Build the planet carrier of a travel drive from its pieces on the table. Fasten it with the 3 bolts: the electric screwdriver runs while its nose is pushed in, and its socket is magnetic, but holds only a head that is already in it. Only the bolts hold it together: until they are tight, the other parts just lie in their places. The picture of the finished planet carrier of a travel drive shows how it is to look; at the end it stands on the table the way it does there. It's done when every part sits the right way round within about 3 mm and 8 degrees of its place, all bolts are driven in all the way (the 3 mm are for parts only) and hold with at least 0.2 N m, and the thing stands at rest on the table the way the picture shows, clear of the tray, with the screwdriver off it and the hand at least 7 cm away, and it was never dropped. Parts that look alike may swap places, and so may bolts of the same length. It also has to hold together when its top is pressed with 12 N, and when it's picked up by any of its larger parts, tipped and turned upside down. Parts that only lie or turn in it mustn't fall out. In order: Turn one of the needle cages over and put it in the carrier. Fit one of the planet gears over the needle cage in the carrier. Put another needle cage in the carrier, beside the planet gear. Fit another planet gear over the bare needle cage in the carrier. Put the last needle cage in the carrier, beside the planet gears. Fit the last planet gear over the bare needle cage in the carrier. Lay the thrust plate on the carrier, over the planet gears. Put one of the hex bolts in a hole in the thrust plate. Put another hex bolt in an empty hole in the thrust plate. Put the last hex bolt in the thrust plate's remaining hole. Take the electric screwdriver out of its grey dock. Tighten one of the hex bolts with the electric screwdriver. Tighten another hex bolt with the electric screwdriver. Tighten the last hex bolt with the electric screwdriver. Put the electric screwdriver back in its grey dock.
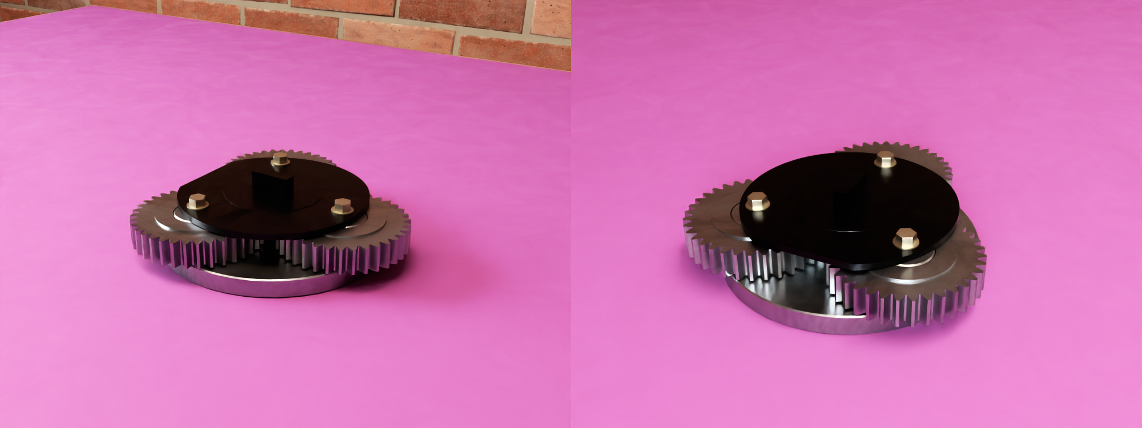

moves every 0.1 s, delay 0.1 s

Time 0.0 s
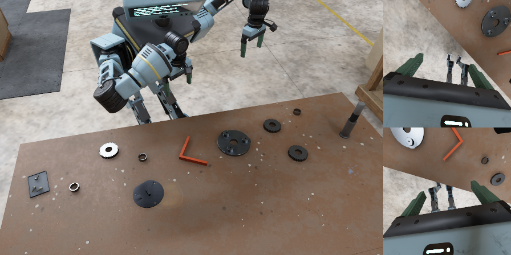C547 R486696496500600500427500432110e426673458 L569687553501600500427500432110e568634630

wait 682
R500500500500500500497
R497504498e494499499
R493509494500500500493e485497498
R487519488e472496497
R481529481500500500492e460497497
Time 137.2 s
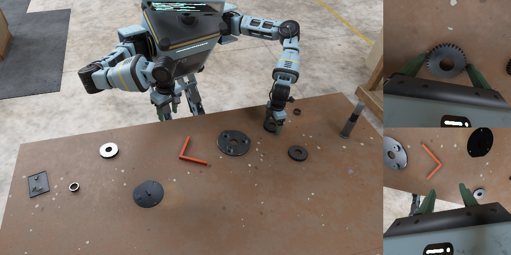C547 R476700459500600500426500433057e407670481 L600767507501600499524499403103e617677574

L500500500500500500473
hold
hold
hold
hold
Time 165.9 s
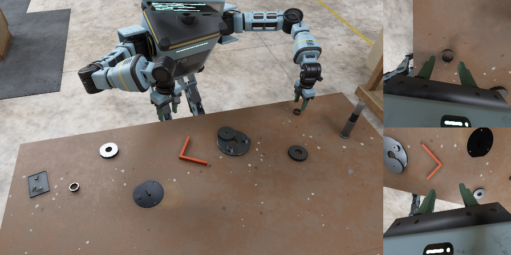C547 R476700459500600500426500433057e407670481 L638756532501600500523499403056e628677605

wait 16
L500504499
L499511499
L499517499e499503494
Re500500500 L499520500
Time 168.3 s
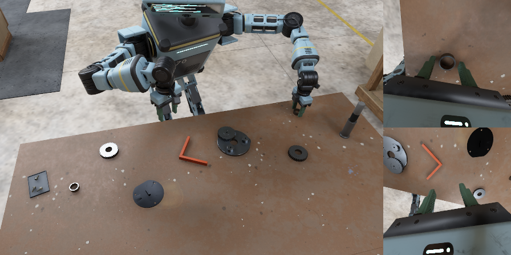C547 R476699459500600500426500433057e407670481 L637767531501600500523499403056e628681602

hold
hold
L500500500500500500469
hold
hold
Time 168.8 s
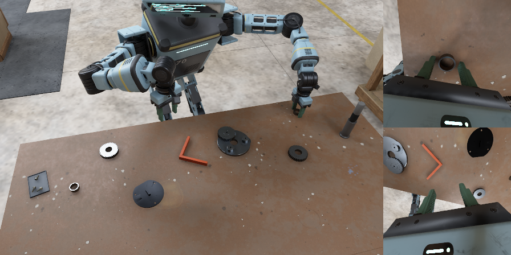C547 R476700459500600500426500433057e407670481 L637767531501600499523499403042e628681602

hold
hold
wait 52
L500496501
L500488501
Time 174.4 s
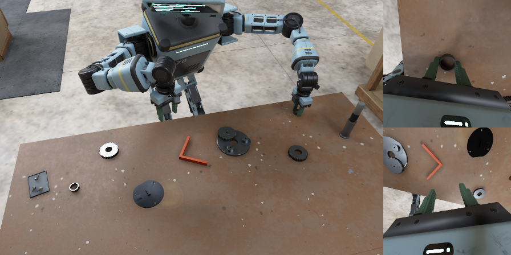C547 R476700459500600500426500433057e407670481 L637767532501600500523499403037e628681602

L499476500
L495464498
L486462491
L472472480e496484485
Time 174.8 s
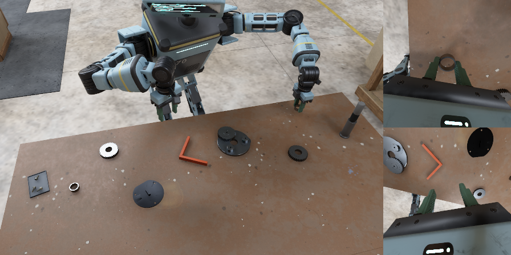C547 R476700459500600500426500433057e407670481 L636755531501600499524499403037e628676604

L462486473
L459495470
L458501472
L457500470e488495466
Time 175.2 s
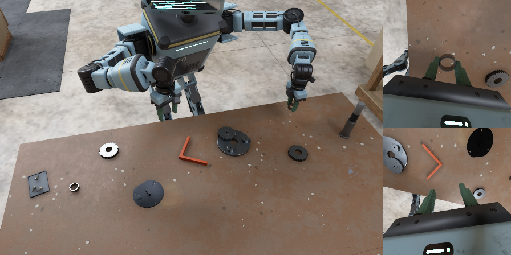C547 R476700459500600500426500433057e407669481 L617750518501600500523499403037e624673592

L457502471
L457500471
L458498471
L459498473e480496466
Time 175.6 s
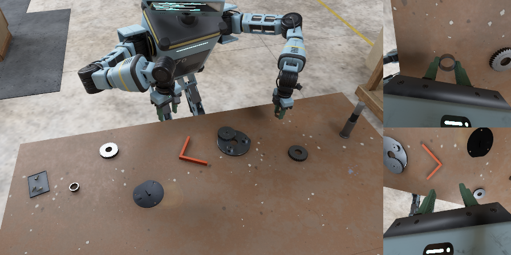C547 R476700459500600500426500433057e407670481 L600750507501600500523499403037e618672576

L459498473
L459499473
L459500472
L459502472
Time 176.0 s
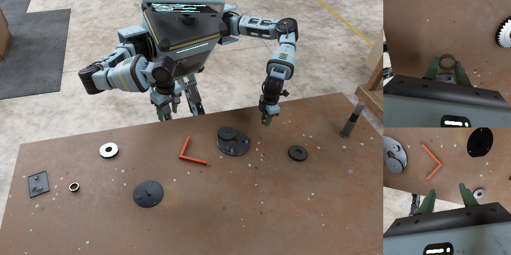C547 R476699459500600500426500433057e407670481 L582749495501600500523499403037e607671562

L459503472e469503469
Re499498501 L461506475
L470510482
L484513490
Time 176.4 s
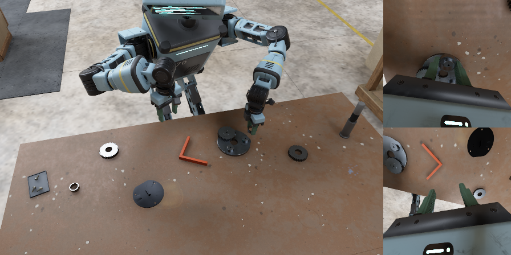C547 R476699459500600500426500433057e407669481 L565751483501600500523499403037e594673550

L495519499500500500500
hold
hold
hold
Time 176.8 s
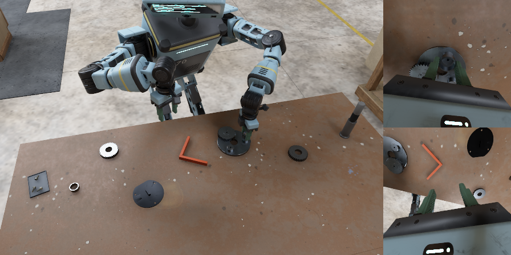C547 R476700459500600500426500433057e407670481 L562756482501600499523499403037e593676549

L500500500
hold
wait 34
L499502500
L499504499
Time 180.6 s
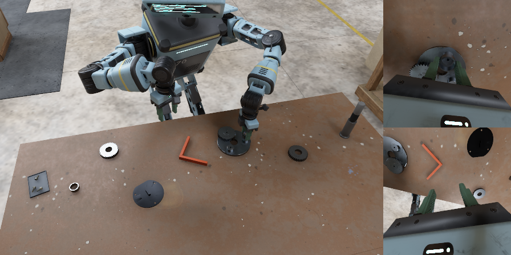C547 R476700459500600500426500433057e407670481 L562757482501600499523499403037e593676548

L500505498
L500504498
L500504499
L500505499
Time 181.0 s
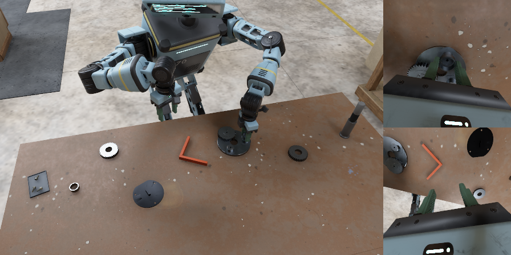C547 R476700459500600500426500433057e407670481 L562759482501600499523499403037e593677548

L500506500
L500505501
L500505500
L499505500
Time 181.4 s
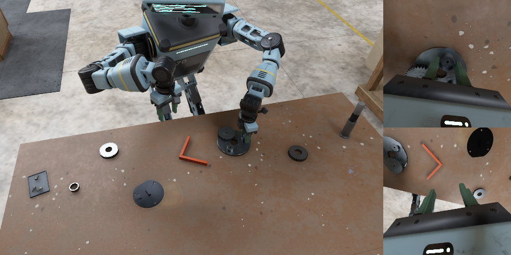C547 R476700459500600500426500433057e407670481 L562761482501600499523499403037e592679548

L499504500
L500504500
L499505500
L499505500
